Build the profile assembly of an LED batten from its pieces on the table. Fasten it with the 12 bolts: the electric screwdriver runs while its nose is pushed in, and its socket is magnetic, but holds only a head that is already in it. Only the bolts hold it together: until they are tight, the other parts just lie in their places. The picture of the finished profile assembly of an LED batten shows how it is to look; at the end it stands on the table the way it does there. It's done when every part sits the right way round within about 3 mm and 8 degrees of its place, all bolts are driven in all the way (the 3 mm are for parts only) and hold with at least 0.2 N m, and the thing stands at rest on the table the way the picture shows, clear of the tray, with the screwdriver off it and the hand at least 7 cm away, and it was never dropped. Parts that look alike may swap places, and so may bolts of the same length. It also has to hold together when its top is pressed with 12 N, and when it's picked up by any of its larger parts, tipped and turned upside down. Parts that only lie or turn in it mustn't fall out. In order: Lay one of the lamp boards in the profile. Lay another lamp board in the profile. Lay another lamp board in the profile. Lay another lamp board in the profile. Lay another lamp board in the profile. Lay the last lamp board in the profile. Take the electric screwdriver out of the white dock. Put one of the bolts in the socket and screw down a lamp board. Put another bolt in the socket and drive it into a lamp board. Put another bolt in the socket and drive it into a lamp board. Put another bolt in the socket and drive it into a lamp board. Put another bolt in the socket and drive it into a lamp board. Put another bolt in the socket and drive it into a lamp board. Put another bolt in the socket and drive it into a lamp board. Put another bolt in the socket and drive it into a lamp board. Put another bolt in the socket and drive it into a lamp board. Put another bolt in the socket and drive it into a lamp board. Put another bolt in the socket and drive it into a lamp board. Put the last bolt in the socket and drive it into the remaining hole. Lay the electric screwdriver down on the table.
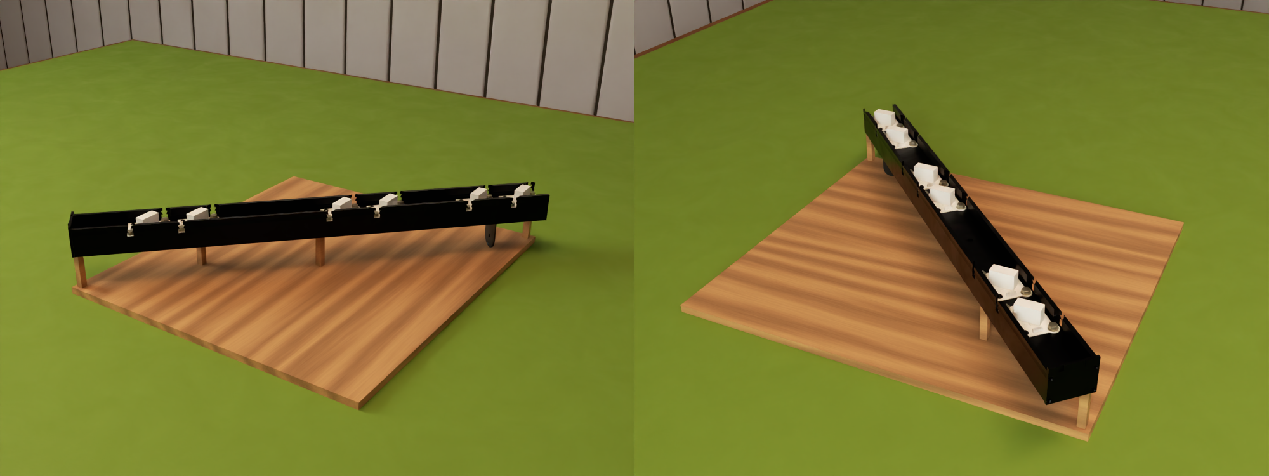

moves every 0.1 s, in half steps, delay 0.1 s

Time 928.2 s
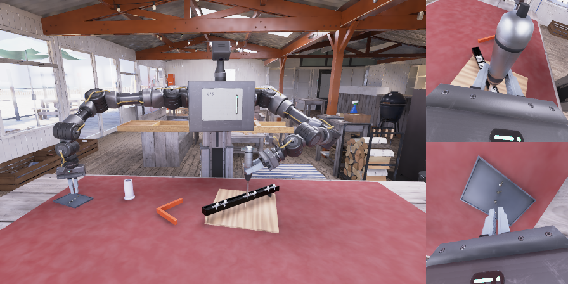C514 R335626504500600500408500460006e351521552 L532589481412547498497500600036e636563527

hold
hold
hold
hold
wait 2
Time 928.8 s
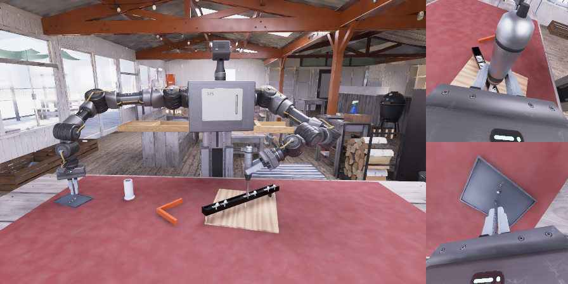C514 R335626505500600500408500460006e351521553 L532589481412547498497500600036e636563527

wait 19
R500502500500502500500
R501506501500504500500
R501508501500504500500
R501510501500504500500
R499510501500506500500
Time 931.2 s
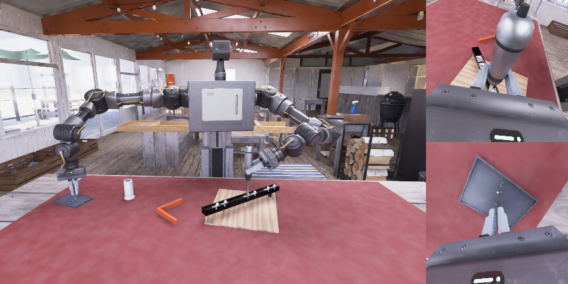C514 R335628505500600500407500462006e351522552 L532589481412547498497500600036e636563527

R499510501500506500500
R500508500
R501508501
R501508501
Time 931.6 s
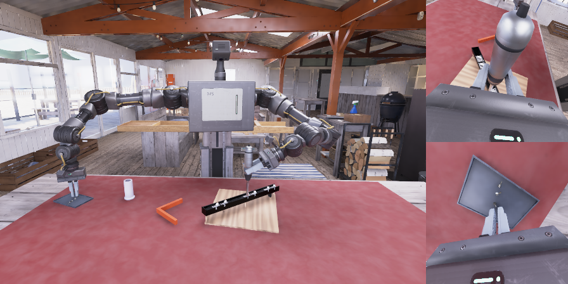C514 R335630505500600500406500465006e351523551 L532589481412547498497500600036e636563527

R501508501
R500508500
R500500500
hold
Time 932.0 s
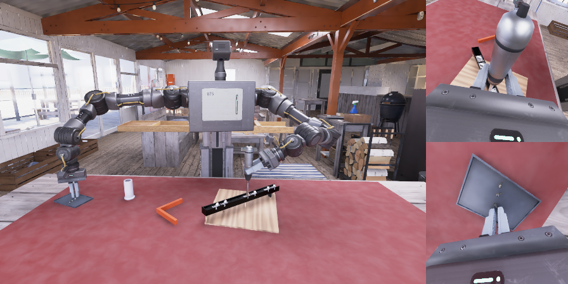C514 R335630505500600500406500465006e351523551 L533589481412547498497500600036e636563528

hold
hold
hold
hold
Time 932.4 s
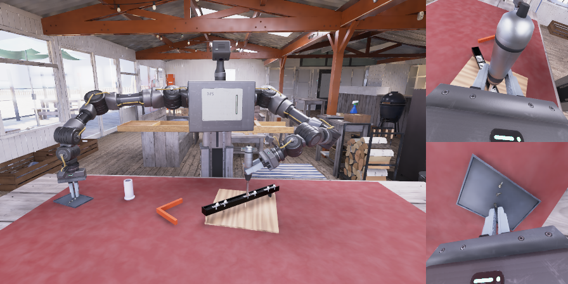C514 R335630505500600500406500465006e351523551 L532589481412547498497500600036e636563527

R500500500500500500494
hold
hold
hold
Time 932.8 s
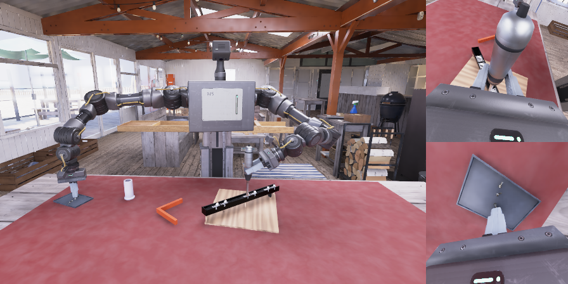C514 R335630505500600500406500465000e351523551 L532589481412547498497500600036e636563527

hold
hold
hold
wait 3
R500500500500500500514
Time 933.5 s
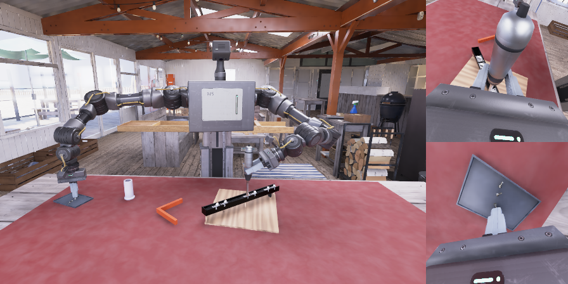C514 R335630505500600500406500465000e351523551 L532589481412547498497500600036e636563527

R500502500500500500508
hold
R500500500
hold
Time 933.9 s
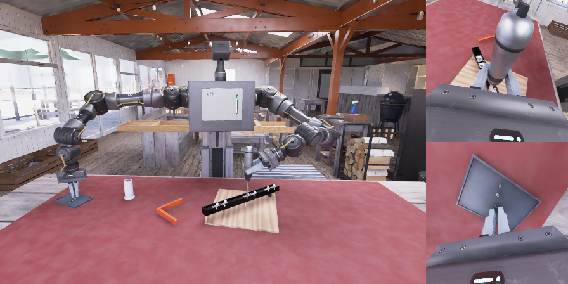C514 R335630505500600500406500465006e351523551 L532589481412547498497500600036e636563527

hold
hold
hold
hold
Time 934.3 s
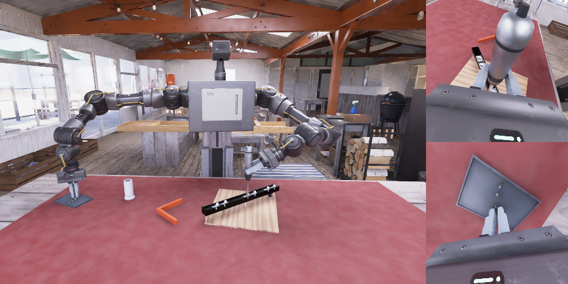C514 R335630505500600500406500465006e351523551 L532589481412547498497500600036e636563527

R500500503500500500494
hold
hold
hold
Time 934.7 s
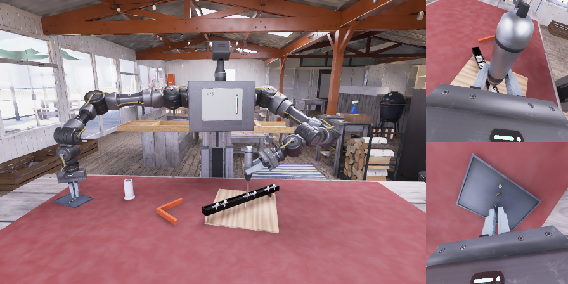C514 R335630505500600500406500465000e351523551 L532589481412547498497500600036e636563527

hold
hold
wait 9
R500498500500502500514
R500498500500502500509
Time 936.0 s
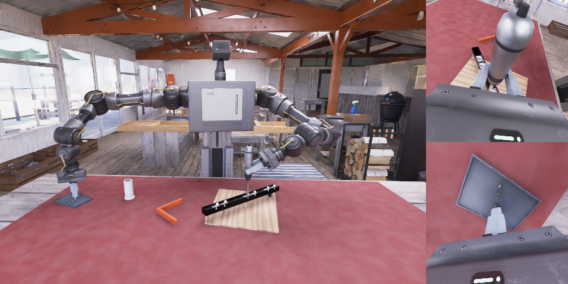C514 R335630505500600500406500465000e351523551 L532589481412547498497500600036e636563527

hold
hold
hold
hold
R500494500
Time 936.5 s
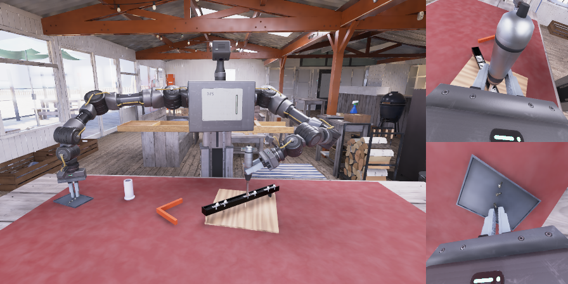C514 R335630505500600500406500466008e351523551 L532589481412547498497500600036e636563527

R500486500500498500500
R500480500
R500478500
R500484500
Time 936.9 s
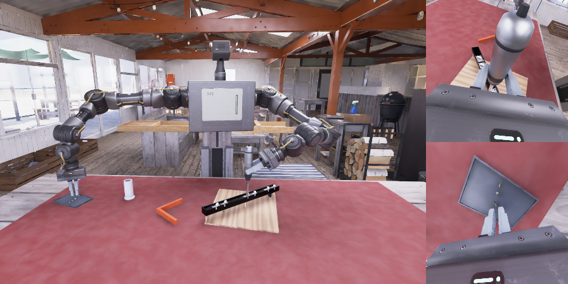C514 R335627505500600500406500465008e351522552 L532589481412547498497500600036e636563527

R500492500500502500500
hold
hold
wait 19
R501504501499498501500
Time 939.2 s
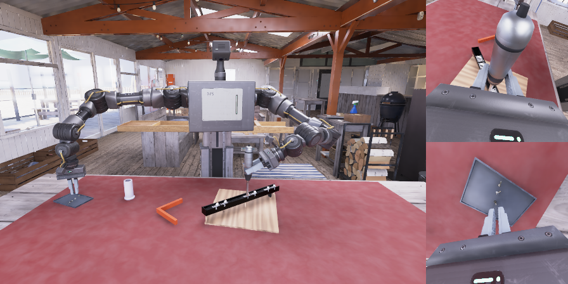C514 R335626504500600500406500466008e351521552 L532589481412547498497500600036e636563527

R500508500499496501500
R500510500500494500500
R500510500500494500500
R501510501500494500500
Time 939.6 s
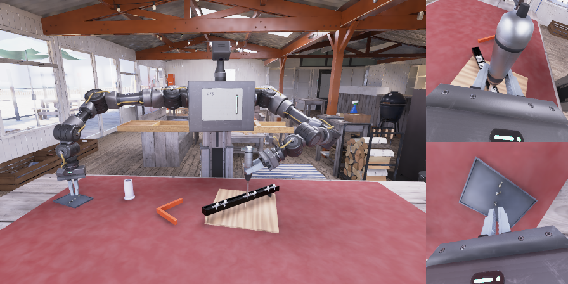C514 R335628504500600500407500463008e351522552 L532589481412547498497500600036e636563527

R501510501
R500508500500498500500
R500508500
R500508500
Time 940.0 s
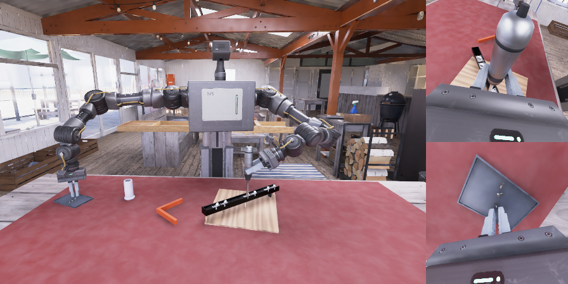C514 R335630504500600500408500461008e351523551 L532589481412547498497500600036e636563527

R500508500
R500506500
R501504501
R501502501
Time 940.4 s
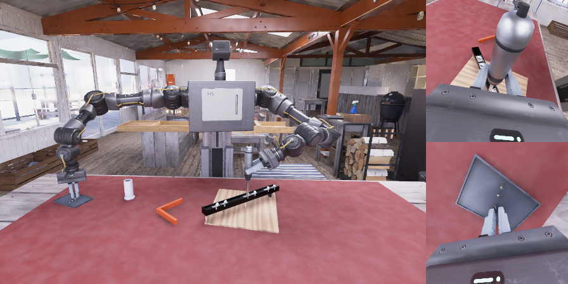C514 R335631504500600500408500461008e351524551 L532589481412547498497500600036e636563527

R499502501
R499504501
hold
R501504501
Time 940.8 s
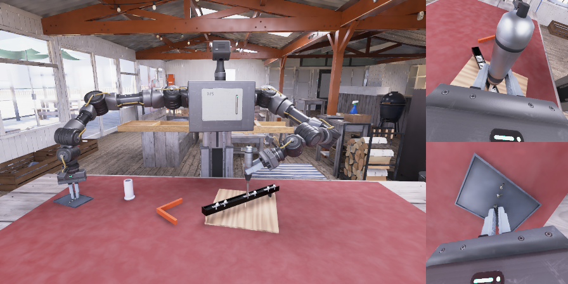C514 R335632504500600500408500461008e351524551 L532589481412547498497500600036e636563527

R500504500
R500504500
R500500500
hold
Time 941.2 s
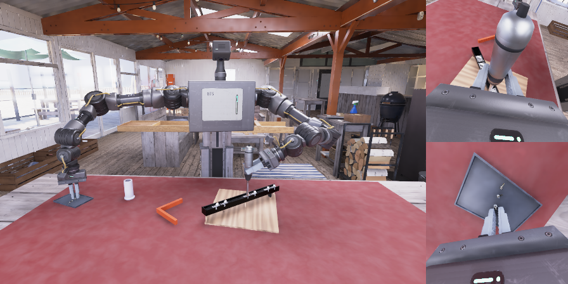C514 R335632504500600500408500461008e352524550 L533589481412547498497500600036e636563527

hold
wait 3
R500500500500500500492
hold
hold
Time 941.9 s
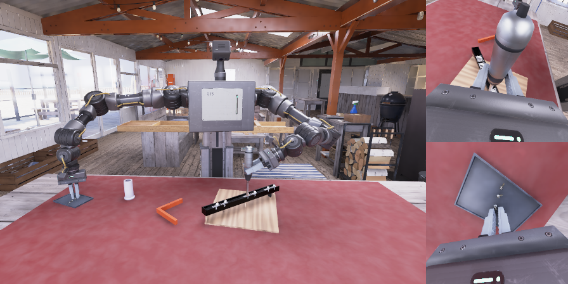C514 R335632504500600500408500461008e352524550 L532589481412547498497500600036e636563527

hold
hold
hold
hold
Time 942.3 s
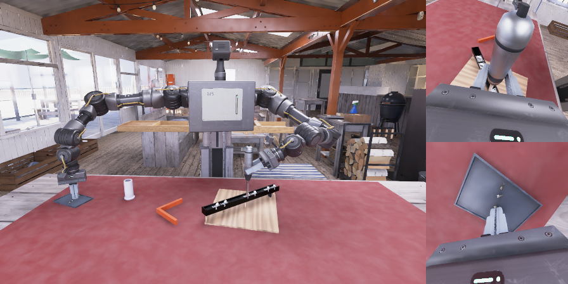C514 R335632504500600500408500461002e352524550 L532589481412547498497500600036e636563527

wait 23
R506498503499498499500 L500494500
R517492506496496496500 L500488500
R532484511493494493500 L500480500
R549476515489492488500 L500472503
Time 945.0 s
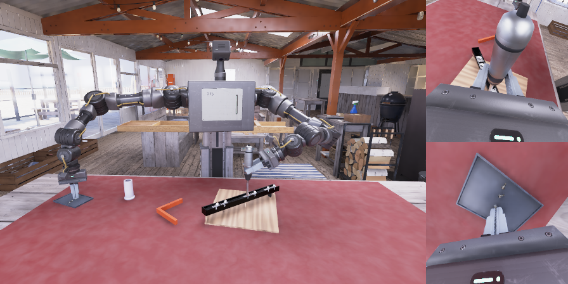C514 R337631505501600498409501459002e351522553 L532588481412547498497500600036e636562527

R570470520488488484500 L495468507
R587464524484486479500 L485464511
R598458527481484476500 L469468517
R603454531479482473500 L452476525
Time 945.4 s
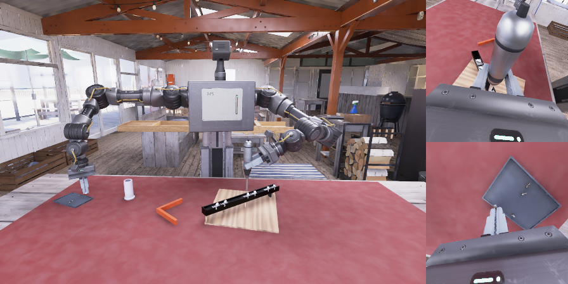C514 R354624510515598488414507450002e350512563 L529581482412547498497500600036e635560525

R605452532479482473500 L440486532
R605452532479482473500e504460555 L437490535
R605452532480482475500 L437492535
R606452531479482473500 L437492535
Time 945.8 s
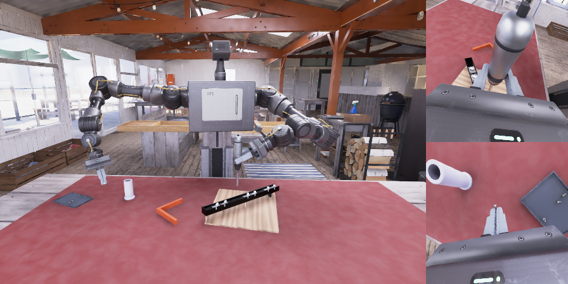C514 R372616515531593479421512440002e351503573 L519579488412548498497500600036e629563521

R605452532479482473500 L437492535
R606448531479480473500 L438490532
R605446532480480475500e508482539 L436490534
R606448534480482475500 L437492535
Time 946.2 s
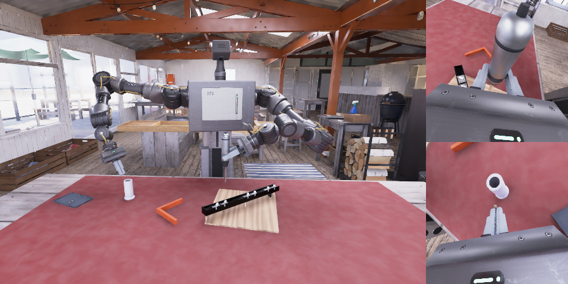C514 R393606521549582471432515428002e352498581 L506578495412548498497500600036e620566516

R606452534479482473500 L437492535
R606456534479480473500 L439492534
R609464528477480472500 L437490535
R611482515476478470500e488544478 L437490535
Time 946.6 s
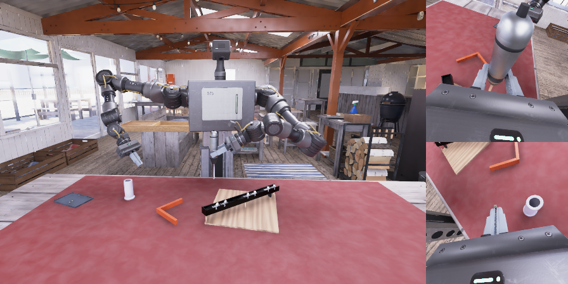C514 R414596528566568468445515418002e353497585 L493577502412547498497500600036e608568511

R612504501476478470500 L437490535
R608526488476478470500 L436490534
R599544481479480473500 L436492531
R590556475479482473500 L435492532
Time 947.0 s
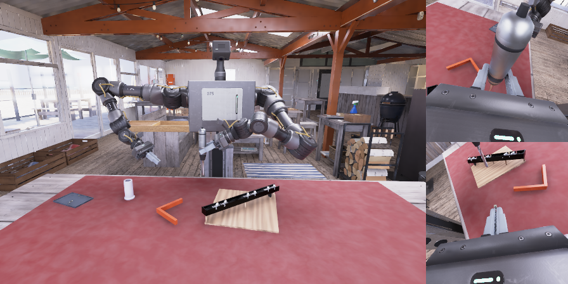C514 R436598527582548469460510409002e350515568 L481575509412548498497500600036e595570507

R586560470480482475500 L439492534
R585560469480482475500e534624380 L446492533
R584552470483486481500 L456502526
R583538476488490487500 L469512520
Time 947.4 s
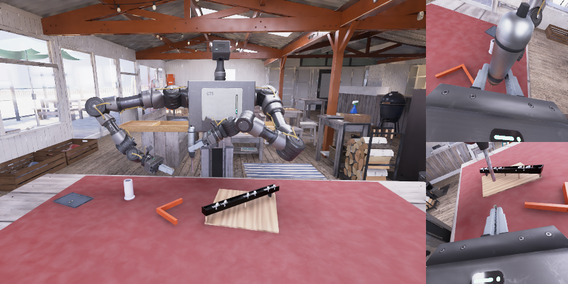C514 R453610521593528475474503404002e355539544 L468574515412548498497500600036e582570505

R573522480493496493500 L482522513
R559510485 L494522505
R539502492 L500516503
L503508500
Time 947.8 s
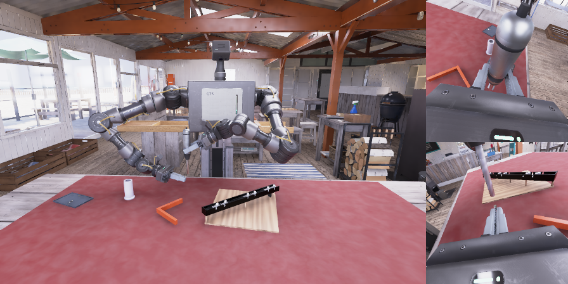C514 R467614517595523477476500403002e361549536 L465578517412547498497500600036e580575508

hold
R500498500 L500498500
R501498501
hold
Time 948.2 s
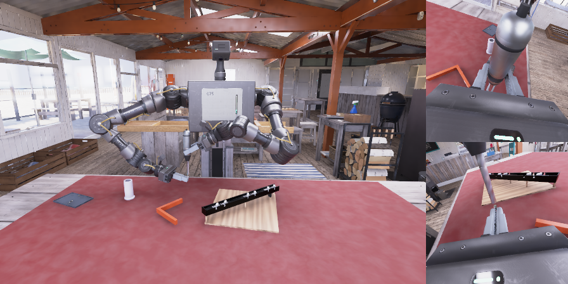C514 R468614517595523477476500403002e361549536 L465579517412548498497500600036e580575508

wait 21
R500498500500500500509
R500494500
R500490500
R501492501499500501509
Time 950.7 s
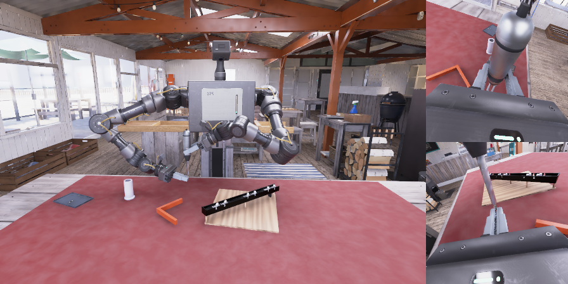C514 R468613517595523477476500403002e361548536 L465579517412547498497500600036e580575508

R501494501499500501509
R500494500
R500494500
R500494500500500500509
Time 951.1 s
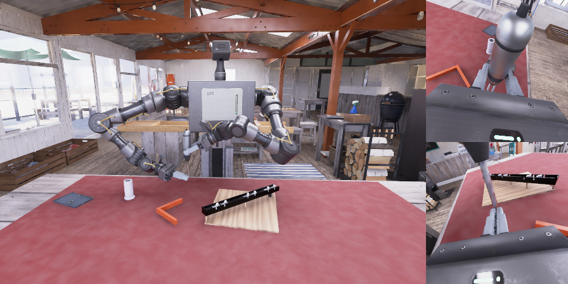C514 R468612517594523477476499403003e360547537 L465579517412547498497500600036e580575508

hold
R500494500501500499509
hold
R500494500
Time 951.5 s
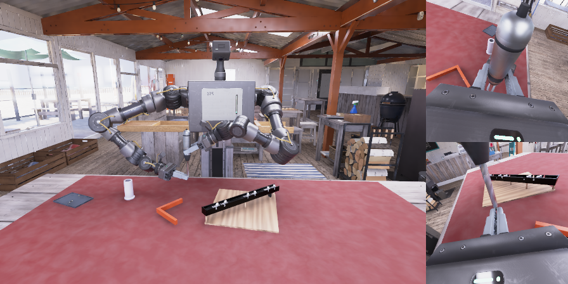C514 R468611517594523477476500403003e360547537 L465579517412547498497500600036e580575508

R500494500
R501494501
R501492501
R501492501
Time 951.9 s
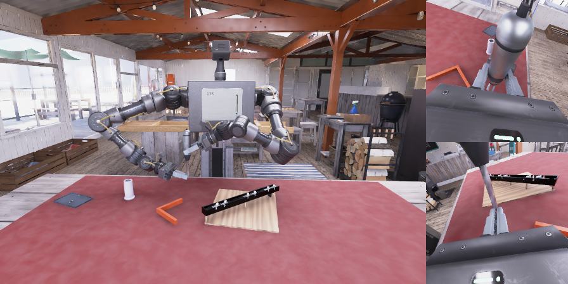C514 R468611517594524477476500403003e360546537 L465579517412547498497500600036e580575508

R500498500500500500500 L501498501500500500500
R501500501499500499500
hold
L500500500
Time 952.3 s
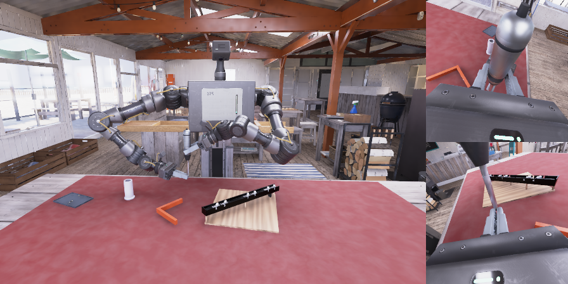C514 R468611517594523477476500403003e360547537 L465578517412547498497500600036e580575508

hold
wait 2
R500498500499500496500
R501496499497498484500
R504494499494498473500
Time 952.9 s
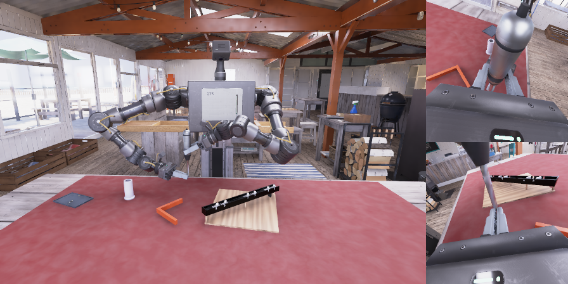C514 R468611517595519477477500403003e360548537 L465578517412547498497500600036e580575508

R504490499493500469500
R503486500492502470500
R503486500494500478500
hold
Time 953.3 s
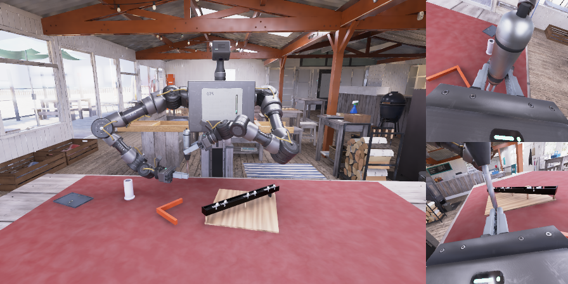C514 R468609517597501477477500403003e363555537 L465578517412547498497499600036e580575508

R503492500
R501496501
R501502501
R500506500
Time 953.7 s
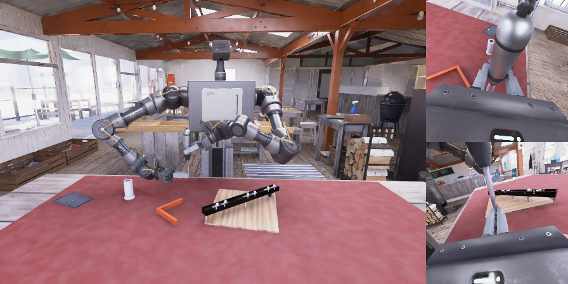C514 R468609517597500477477500403003e363555536 L465578517412547498497500600036e580575508

hold
hold
hold
hold
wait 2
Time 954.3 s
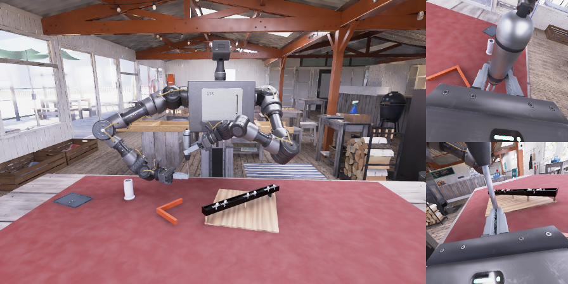C514 R468610517597499477477500403003e364556536 L465578517412547498497500600036e580575508

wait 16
R501500501500500500514
R501500501500500500508 L501498501
R499500501 L501494501
R489500502500500500497 L500484500
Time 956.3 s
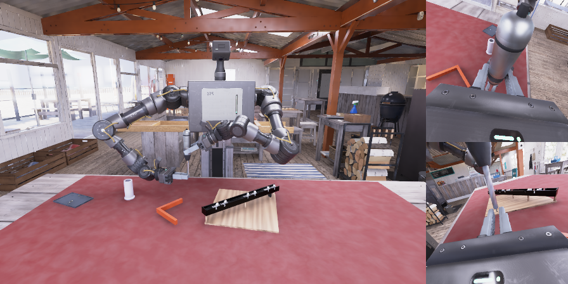C514 R469610517597499477477500403017e364556536 L465579517412547498497500600036e580575508

R476500506 L500478500
R463500509 L500476500
R461500511 L500478503
R474500507500500500497 L501484501
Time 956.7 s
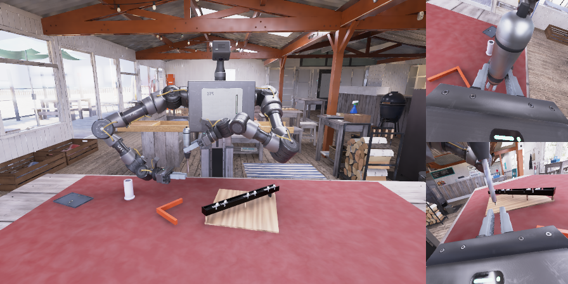C514 R463610518597500477477500403014e361553539 L465575517412547498497500600036e579571505

hold
hold
hold
hold
